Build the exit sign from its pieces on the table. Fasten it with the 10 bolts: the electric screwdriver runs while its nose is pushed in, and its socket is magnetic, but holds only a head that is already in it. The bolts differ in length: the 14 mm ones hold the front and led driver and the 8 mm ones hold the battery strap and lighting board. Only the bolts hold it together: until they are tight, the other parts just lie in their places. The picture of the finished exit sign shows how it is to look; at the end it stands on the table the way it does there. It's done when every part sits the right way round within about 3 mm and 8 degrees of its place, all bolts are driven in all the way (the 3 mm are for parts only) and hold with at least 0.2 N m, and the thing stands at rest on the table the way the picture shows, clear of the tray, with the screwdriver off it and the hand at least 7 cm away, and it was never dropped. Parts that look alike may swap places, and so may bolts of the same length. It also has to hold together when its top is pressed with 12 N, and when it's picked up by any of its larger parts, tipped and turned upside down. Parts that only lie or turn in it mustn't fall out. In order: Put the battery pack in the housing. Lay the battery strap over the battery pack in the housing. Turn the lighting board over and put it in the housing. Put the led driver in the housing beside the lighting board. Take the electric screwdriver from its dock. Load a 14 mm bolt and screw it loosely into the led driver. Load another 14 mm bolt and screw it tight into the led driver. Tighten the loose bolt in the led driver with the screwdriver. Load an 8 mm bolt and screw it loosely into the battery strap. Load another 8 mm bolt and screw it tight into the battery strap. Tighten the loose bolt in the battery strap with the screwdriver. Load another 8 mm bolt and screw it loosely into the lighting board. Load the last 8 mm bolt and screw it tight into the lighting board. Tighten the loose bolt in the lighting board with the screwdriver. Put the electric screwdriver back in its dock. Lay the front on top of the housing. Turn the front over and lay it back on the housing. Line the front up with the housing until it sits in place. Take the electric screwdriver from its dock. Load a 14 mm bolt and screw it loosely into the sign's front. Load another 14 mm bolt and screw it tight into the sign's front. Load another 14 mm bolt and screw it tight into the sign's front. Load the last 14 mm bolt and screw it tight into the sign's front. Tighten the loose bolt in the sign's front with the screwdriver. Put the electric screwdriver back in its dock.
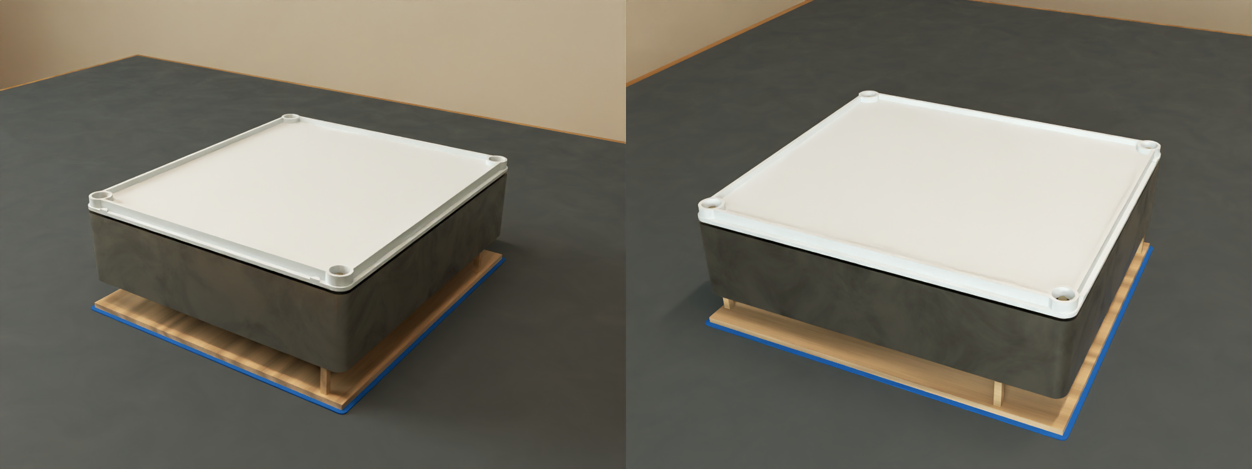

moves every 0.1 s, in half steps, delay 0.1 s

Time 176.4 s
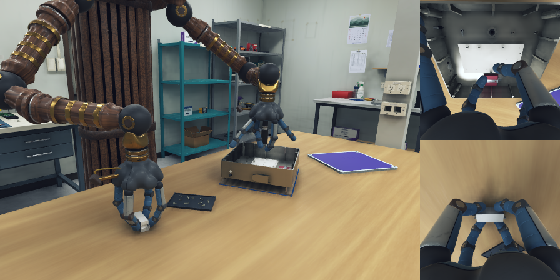C514 R454603427500600500520500598033t500474679i526499679m499526679r474501679e355517454 L557575525500600500459500591026t500523679i646500657m500478679r354500657e550505629

Rm502487494
Rt500508496i488502494r513497493
Ri489503495r513496494
hold
Rr513495494
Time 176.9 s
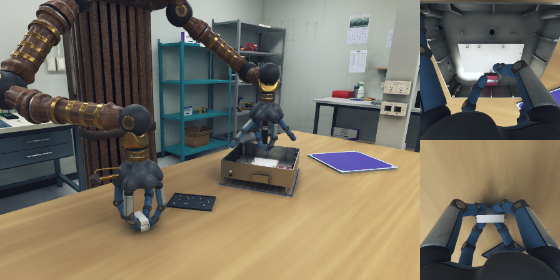C514 R454603427500600500520500598029t500476678i524499678m499524678r475502678e355517454 L557575525500600500459500591026t500523679i646500657m500478679r354500657e550505629

hold
Ri489504494m503489494
Rr513495493
R500496502r513494493
R500492502i489504495
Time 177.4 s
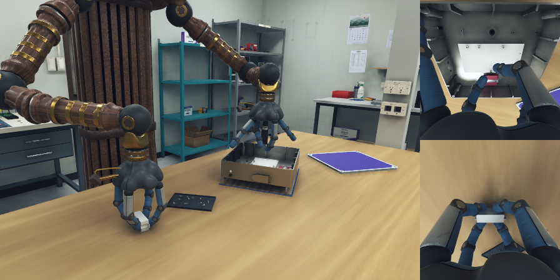C514 R454603427500600500520500598029t500475678i524499677m499524678r475501678e355517454 L557575525500600500459500591026t500523679i646500657m500478679r354500657e550505629

R500488502t500509496
R500484500m504489495
R498476500i489505495r513493494
R498472500
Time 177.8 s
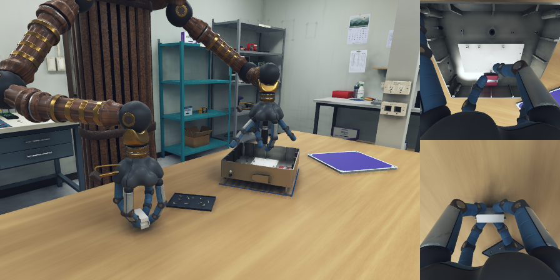C514 R455600427500600500520500598029t500475678i524499678m499524678r475501678e354517454 L557575525500600500459500591026t500523679i646500657m500478679r354500657e550505629

R498476502
R498484502r513493493
R500492502
Rm505489495r513492493
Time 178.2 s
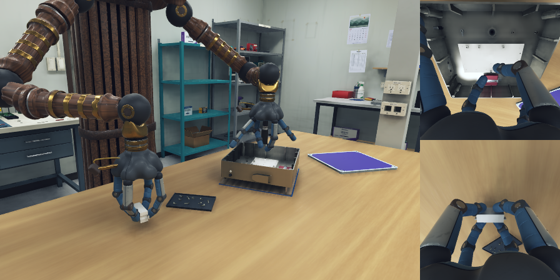C514 R454596426500600500520500598029t500475678i524499678m499524678r475501678e353515453 L557575525500600500459500591026t500523679i646500657m500478679r354500657e550505629

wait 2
Ri489506494
hold
Rr513491493
R498492502i489506495
R500482502500498500500m506490495
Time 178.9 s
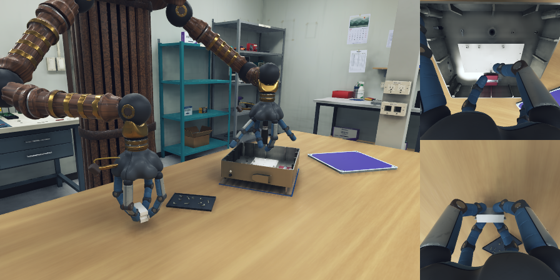C514 R455596427500600500520500598029t500475678i524499678m499524678r475501678e354515453 L557575525500600500459500591026t500523679i646500657m500478679r354500657e550505629

R503468506500492498500
R512454516499482494500t499509495
R523448523497468490500 L498496500500504502500t500501500m500498500
R532452532498456486500 L495492493497510504500
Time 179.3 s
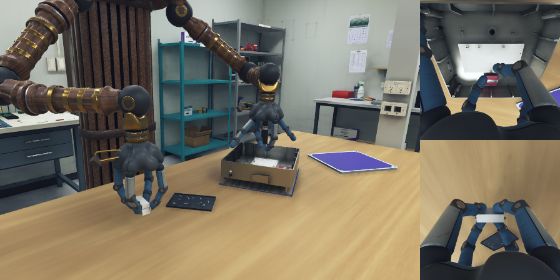C514 R456589428502600500513500599029t500475678i524499678m499524678r475500678e352513451 L557575525500600500459500591026t500523679i646500657m500478679r354500657e550505629

R541460538498448482500 L492486483497518510500
R545464538499444480500t499509495 L490478472496528516500
R547468539497444479500t499509495 L487474462495538520500
R547470539497444479500t499509495m507490495 L484472455495542524500
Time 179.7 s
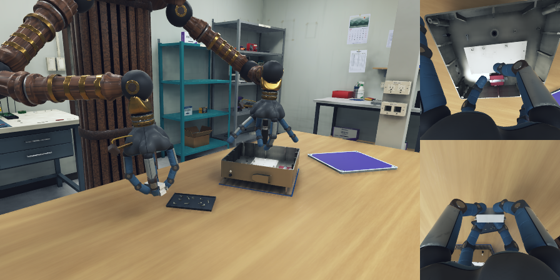C514 R465580436515599501475503597029t500475678i524499678m499524678r475500678e351508447 L555572521493600499472499596028t500524679i646500657m501476679r354500657e552503626

R545470538497444479500 L482470451495544526500
R543472538497444479500 L482468451495546524500
R541472540495444479500t499509496 L482470453493544523500e517470434
R543470540493444477500t499509496i489507495 L484470455491544525500
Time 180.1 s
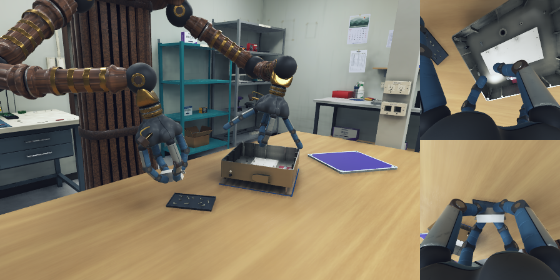C514 R476574444527596507437512577029t500475678i524499678m499524678r475500678e352504443 L551565510475597501507500600028t500524679i646500657m500476679r354500657e557498613

R547470542489446476500t499509496 L484468455489544525500
R549472545487446476500t499510495 L482468453487542524500
R547472542485448474500t499510495i489507494m507490495 L482470453484540526500
R545470538483450474500t499509495 L482472453482540528500
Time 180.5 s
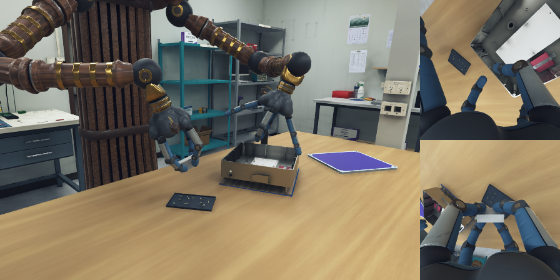C514 R486568454538591514415529543030t500475678i524499678m499524678r475500678e355500439 L547559500458590506539512591028t500524679i646500657m500476679r354500657e558492599

R544470536480452471500t499509495e517474478 L482472455480540526500
R543468538480452471500t499509495m508490495e524436455 L482472453479538525500
R539470537481456473500t499509496e531414446 L483474457480532526500
R533476527485466478500t499509496e539406447 L486478466483524520500
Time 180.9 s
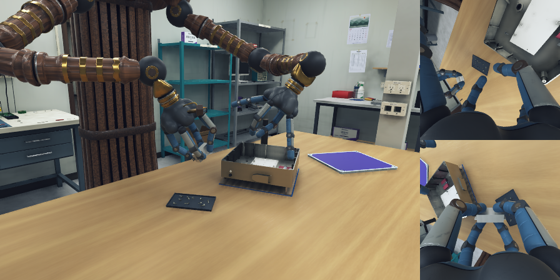C514 R497562462550585518414550503029t500475678i524499678m499524678r475501678e359492433 L543552489441581509559535572028t500524679i646500657m500476679r354500657e556490584

R527482522488472482500t499509496e549392448 L487482474486520516500
R526482520488474482500t499509495e561380452 L489482476486518514500
R529480522486470480500t499509495e578372458 L488480472486522516500
R534480531485464478500t499509495e595372468 L484480466483526520500
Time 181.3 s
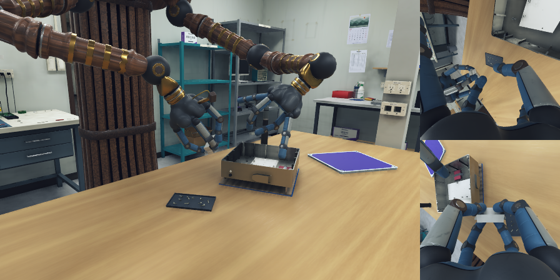C514 R504557467557579522424561477029t500475678i524499678m499524678r475501678e369468422 L540548481432572511564552556028t500524679i646500657m500476679r354500657e553487573

R540484533485462478500t499509496i489508495e601394483 L476484467483528522500
R542494534486468480500t499509496e593434496 L467494475484524518500
R536504531490476487500t499509496 L459506489488516513500e469496458
R525508523495486493500t499509495i489508494m508490495 L462516501493508507500
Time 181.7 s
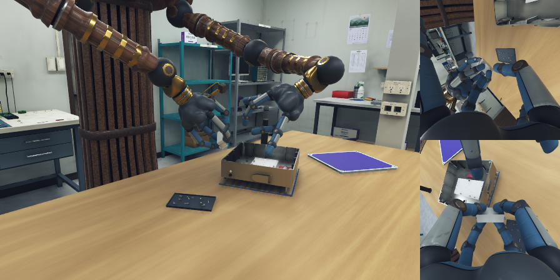C514 R513555474563572529444568452029t500475678i524499678m499524678r475501678e387448418 L535545474424563517564568535028t500524679i646500657m500476679r354500657e547484558

R512508514497496496500t499510495e532498504 L467520506
R503504508t499510495e518500502 L477518509500500500500
R500498502500500500500t499509496e510498501 L487508506
Rt499509496
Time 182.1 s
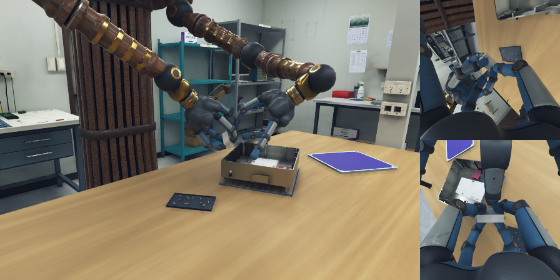C514 R517556477564571531450568447029t500475678i524499678m499524678r475501678e394447418 L528549474423561518563571531028t500524679i646500657m500476679r354500657e545487558

Rt499509496
Rt499509496
Rt499509495
Rt499509495
Rt499510495
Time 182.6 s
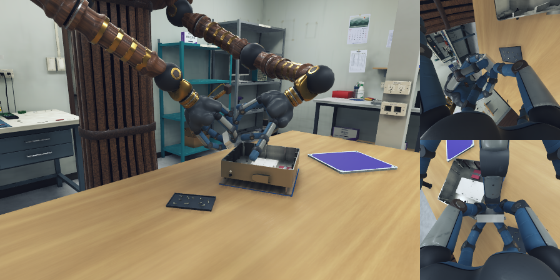C514 R517556477563571531450568447029t500475678i524499678m499524678r475501678e393448418 L527549474423561518563571531028t500524679i646500657m500476679r354500657e545487558

Rt499509496 L497498504
Rt499509496
Rt499509496
Rt499510495
Rt499510495
Rt499510495
Rt499510495 L497500506
Rt499510495 L495502507
Rt499510495 L489504509
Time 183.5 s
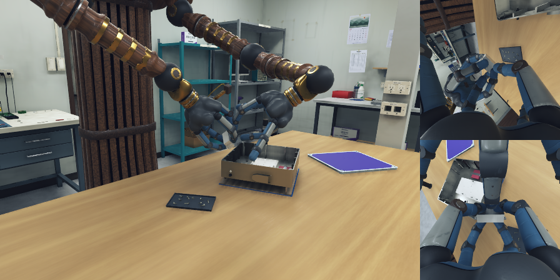C514 R517556477563571531450568447029t500475678i524499678m499524678r475501678e393448418 L527549475423561518563571531028t500524679i646500657m500476679r354500657e545487559

Rt499510495 L483508508500500502500
Rt499510495 L481510508
Rt499510495 L481508508498500502500
Rt499510495 L485508508
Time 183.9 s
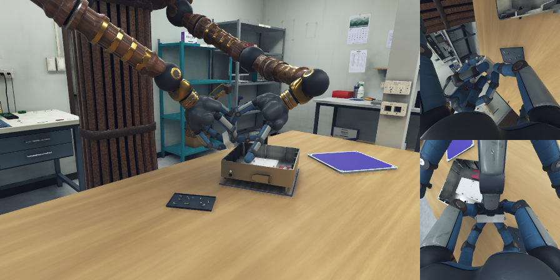C514 R517556477563571531450568447029t500475678i524499678m499524678r475501678e393448418 L524552475422560518563571531028t500524679i646500657m500476679r354500657e544490560

Rt499510495 L487508506500500502500
Rt499510495 L491504505
Rt499510495
Rt499510495 L497500504t500499500m500504500
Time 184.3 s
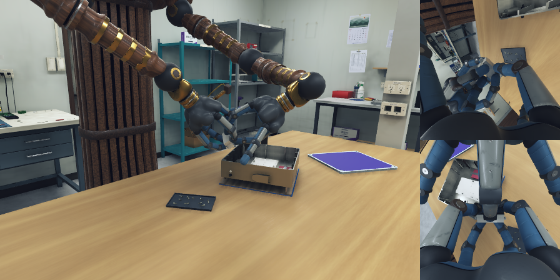C514 R517556477563571531450568447029t500475678i524499678m499524678r475501678e393448418 L521553476422560518562572531028t500524679i646500657m500476679r354500657e544492562

Rt499510495 Lm500506500
Rt499510495
Rt499510495 Lm500506499
Rt499510495 Lt500496498i499500501m499505497r501500501
Rt499510495 Lt500494497i496500504m499508495r503500503
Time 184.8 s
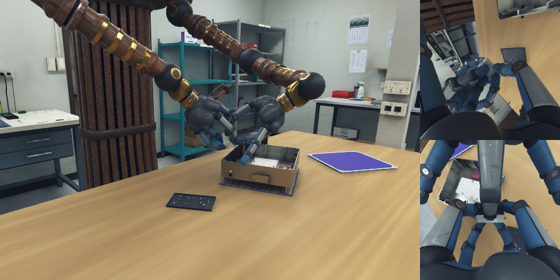C514 R517556477563571531450568447029t500475678i524500678m499524678r475501678e393448418 L521553476422560518562572531024t500523679i646500657m500480680r354500657e544492562

Rt499510495 Li494500505r505500505
Rt499510495 Lt500493497i492500506r506500505
Rt499509495m509489494 Li492500506m500506498r505500504
Rt499509495 Lt500496498i494500505m500505498
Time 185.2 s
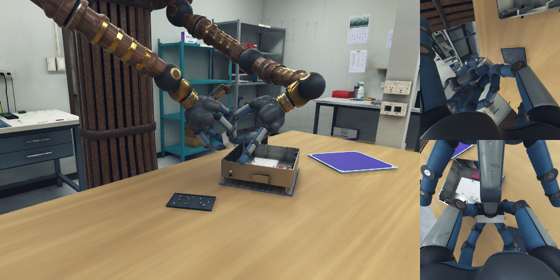C514 R516556477563571531450568447029t500476678i524500678m499525678r475501678e393448418 L522553476422560518562572531016t500519677i638500663m500484677r361500664e544492562

Rt499509495 Lt500497499i495500504m500506497r501500500
Rt499509496 Li493500505m500507496
Rt499509496 Lt500497499m500508496r500500499
Rt499508496i490504495m504489495r512496494 Lt500496498i494500504m500509495r499500499
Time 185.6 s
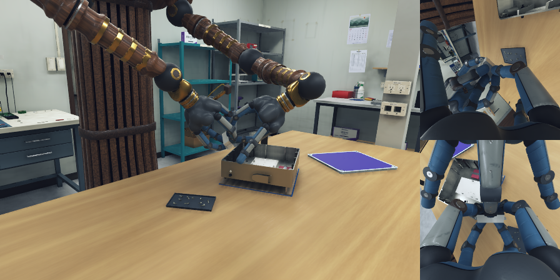C514 R516556477563571531450568447029t500476678i524500678m499525678r475501678e393448418 L522553476422560518562572531013t500517677i631500669m500485677r368500669e544492562

Rt499504498i496503498m504495498r505496498 Lt500495498i494500503m500510495r499500499
Rt500500499i501500500m500501500r500499500 Lt500495497i494500503m500511494r498500499
Rt500499500r499499500 Lt500494497i494500503r498500499
Rt500498500i502500500m501501500r499499500 Li493500504r498500499
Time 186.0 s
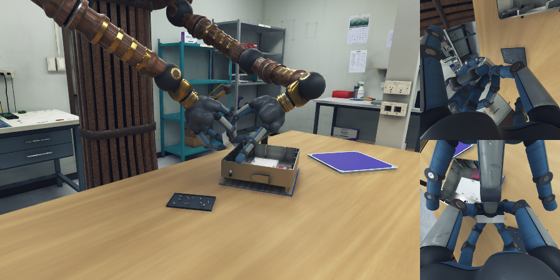C514 R516556477563571531450568447032t500475678i525499678m498526678r473502678e393448418 L522553476422560518562572531012t500517677i624500673m500485677r372500672e544492562

Rt500498500i502500500m502502500r498499500 Li493500503
Rt500496500i504500500m502504500r497498500 Li494500503r501500500
Rt500490501i511501501m503511500r489497500
Rt500488501i513501501m503515500r485497500
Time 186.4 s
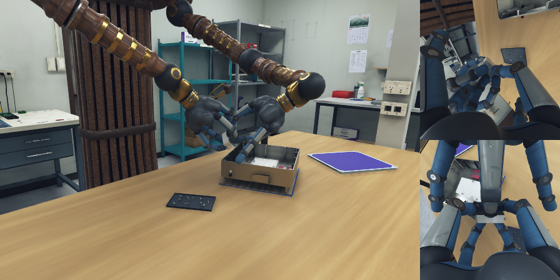C514 R517556477563571531450568447039t500471678i528499678m498530678r470502679e393448418 L521553476422560518562572531012t500517677i617500677m500486677r373500672e544492562

Rt500490501i511500501m503515500r485497500
Rm501506500r494499500
Ri503500500m500500501r500500501
Rr503501500
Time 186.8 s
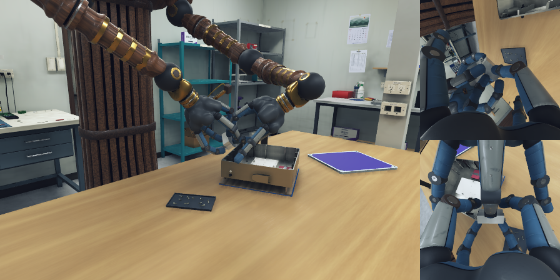C514 R517556477563571531450568447064t500460679i540500679m501543678r456499679e393448418 L521553476422560518562572531012t500518677i616500677m500486677r377500675e543492562

Lr494500496
hold
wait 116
R496496501
R490490499e514470500
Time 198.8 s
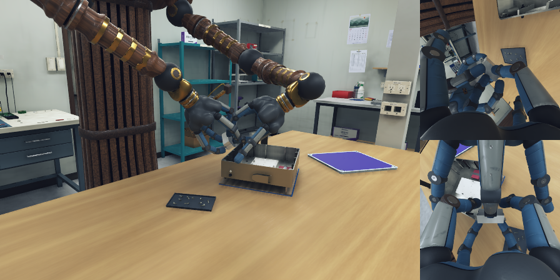C514 R517556477563571531450568447062t500460679i541500679m501541679r459500679e393448418 L521553476422560518562572531012t500518677i616500677m500486677r376500674e544492562

R483480494
R475470491e506440499 L500496502
R467462488e500426498 L506492503e502492488
R462462485500502502500 L515488508498502498500
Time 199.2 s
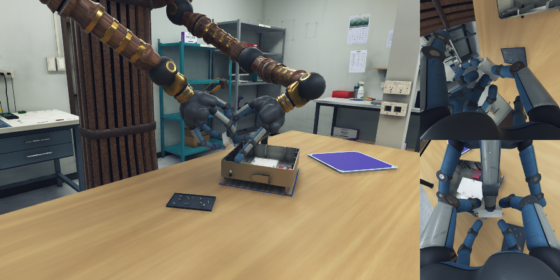C514 R512551475564571531450568447062t500460679i541500679m501541679r459500679e392440418 L522553476422559518562572531012t500518677i616500677m500486677r376500674e543491561

R462470483501506506500e497430504 L528488518497504496500
R465476473501512510500 L536486533493506491500e523490523
R462490467502520518500 L536500561490512485500e535492555
R459494462503528525500 L531506583486516480500e548488581
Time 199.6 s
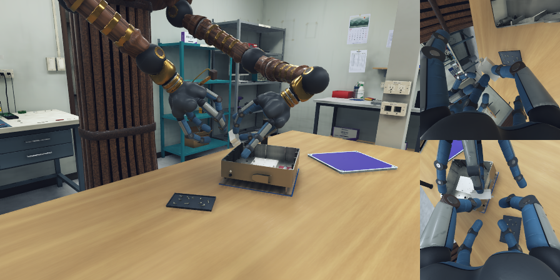C514 R504545468562574527442565451062t500460679i541500679m501541679r459500679e388427418 L528551481426564519567570525012t500518677i616500677m500486677r376500674e547491565

R453496458502532529500 L523516598485518478500
R452494453500534528500 L521516602485518476500e533508603
R454496452500534530500e540424521 L521518600485518476500e531496601
R454498450502534531500e540434521 L525520598485520476500e533478599
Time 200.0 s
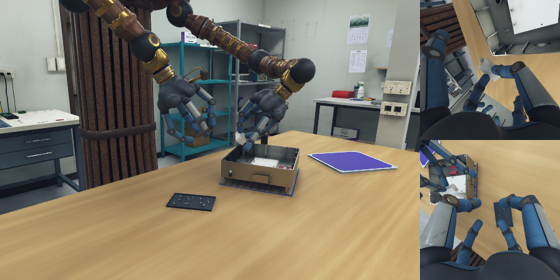C514 R493545457550585514420552470062t500460679i541500679m500541679r459500679e388413420 L534556502442579519581558508012t500518677i616500677m500486677r376500674e557492589

R452498449502534531500e520456515 L527520600485520476500
R448498449502534531500e499480506 L525520600485520476500e514492605
R447498447502534531500e486502498 L523520598485520476500
R447498447502534531500e475520491 L523522598485518476500
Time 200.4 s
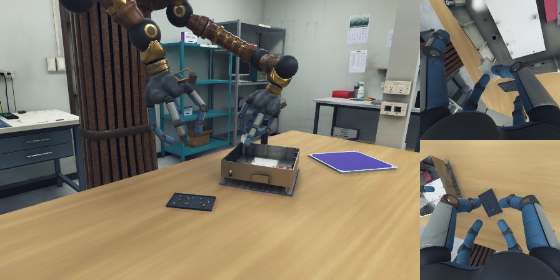C514 R482545445532595505406533494062t500460679i541500679m500541679r459500679e389403423 L540561523461591516590541489012t500518677i616500677m500486677r376500674e562489614

R444500448502534531500e469536488 L521524600487518476500
R446500451500534530500e469544488 L517526597487518476500
R452498453500532528500e474550486 L516526593487518478500
R459496460501528524500e481546489 L515532583488516480500e467504595
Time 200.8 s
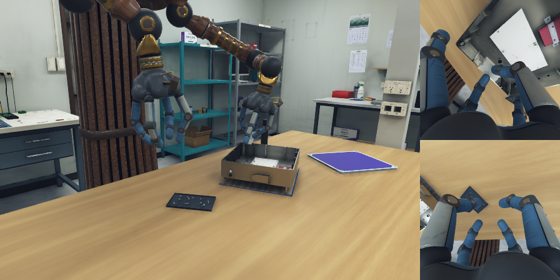C514 R470545433511599500403511520062t500460679i541500679m500541679r459500679e381409421 L546567545480598509594522472012t500518677i616500677m500486677r376500674e559488640

R469498472502520518500 L512548560492510487500e463524568
R482502484501512510500 L505560535495506491500
L502562514
L498554502
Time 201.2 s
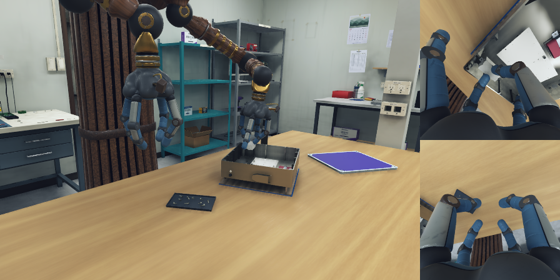C514 R464545428501600500406500533062t500460679i541500679m500541679r459500679e378414419 L548579556490599504593511464012t500518677i616500677m500486677r376500674e552491656

L496534497
L496516499
hold
hold
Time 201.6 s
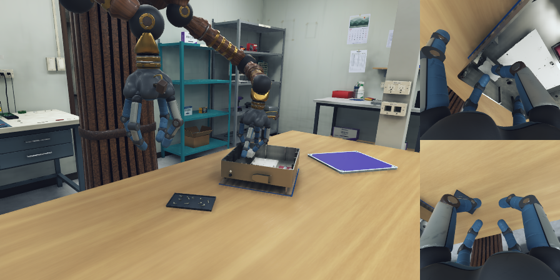C514 R464545427500600500405500533062t500460679i541500679m500541679r459500679e378414419 L548586555490599504593511464012t500518677i616500677m500486677r376500674e550495655

hold
hold
hold
hold
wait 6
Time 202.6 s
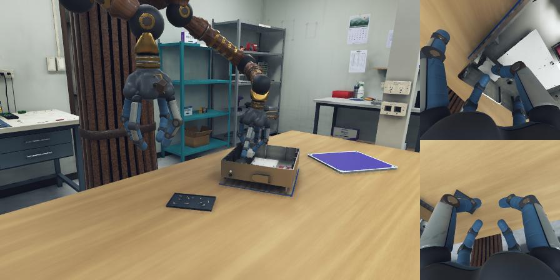C514 R464545428500600500405500533062t500460679i541500679m500541679r459500679e378414419 L548586555490599504593511464012t500518677i616500677m500486677r376500674e550495655

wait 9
L498500502
L496500503500500498500
L491504505
L491508505499502496500
L491508505
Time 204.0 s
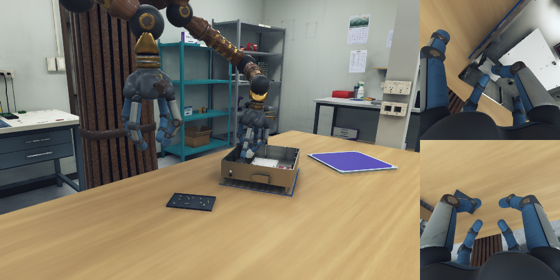C514 R464545428500600500405500533062t500460679i541500679m500541679r459500679e378414419 L547586556491600504593510464012t500518677i616500677m500486677r376500674e550495656

L494508503
L498508502
L500506500
L500504500
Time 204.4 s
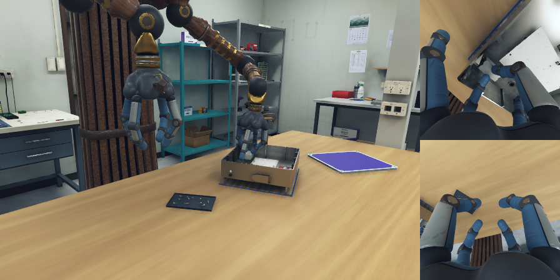C514 R464545428500600500405500533062t500460679i541500679m500541679r459500679e378414419 L546589556492600504593509463012t500518677i616500677m500486677r376500674e549496656

hold
hold
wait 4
Lt500494497i502500499m500509495
Lt500498499i513500493m500502498r487500491
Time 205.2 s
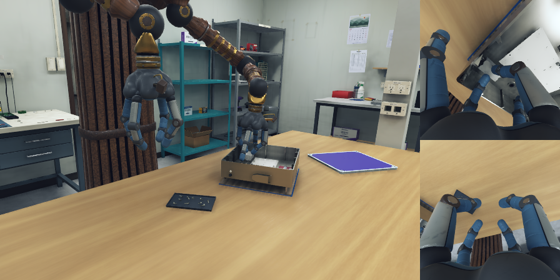C514 R464545428500600500405500533062t500460679i541500679m500541679r459500679e378414419 L547589556492600504593509463012t500518677i616500677m500486677r376500674e549496656

Lt500502501i517500491m500494501r480500485
Lt500504501i521500487m500491502r483500487
Lt500505501i517500488m500489503r489500491
Lt500503501i513500490m500488504r494500495
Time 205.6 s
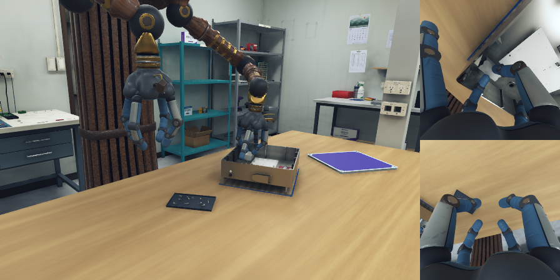C514 R464545427500600500405500533062t500460679i541500679m500541679r459500679e378414419 L547589556492600504593509464016t500521678i635500666m500485676r364500666e549496656

Li508500493m500488505
L494498501m500487505
L494492501m500487505
L494480501i504500496m500486505r495500496
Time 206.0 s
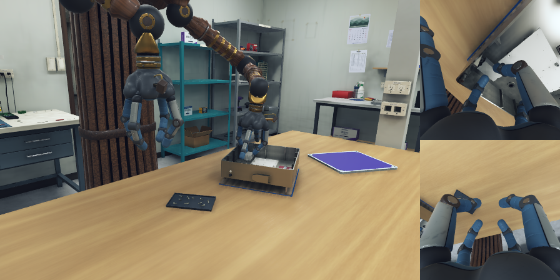C514 R464545428500600500405500533062t500460679i541500679m500541679r459500679e378414419 L547589556492600504593509464021t500523679i642500661m500482677r362500665e549496656

L496466501i505500496
L498448500m500489504r495500496
L500442498m500498501r495500495
L502454498i501500499m500506498r496500496
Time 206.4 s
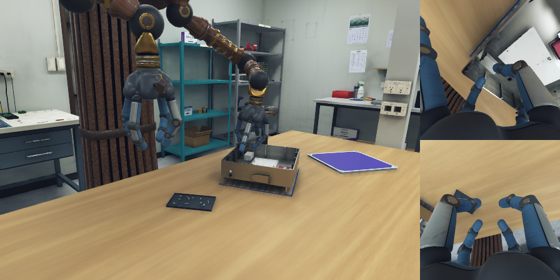C514 R464545428500600500405500533062t500460679i541500679m500541679r459500679e378414419 L547580556492600503593508463034t500523679i646500658m500470682r358500661e551493657

L502472500m500508498r496500496
Lm500506498
L500496500
hold
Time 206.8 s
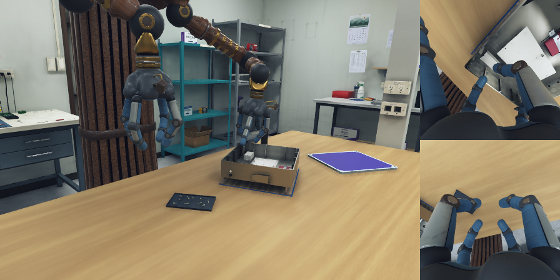C514 R464545428500600500405500533062t500460679i541500679m500541679r459500679e378414419 L548575555492600504593509463027t500523679i646500658m500477680r358500661e552490657

L498498502
Lr495500496
hold
Lr497500497
hold
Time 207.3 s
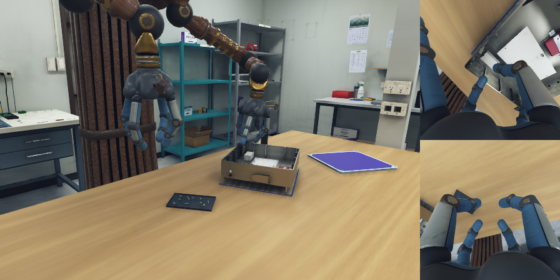C514 R464545428500600500405500533062t500460679i541500679m500541679r459500679e378414419 L548575555492600504593509463026t500523679i646500658m500477679r355500658e552490657

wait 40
Rt500499500i501500500r499500500
Rt500490503i515500504m500509503r486500504
Rt500468506i548500505m500532505r452500505
Rt500450504i579500494m500551503r421500494
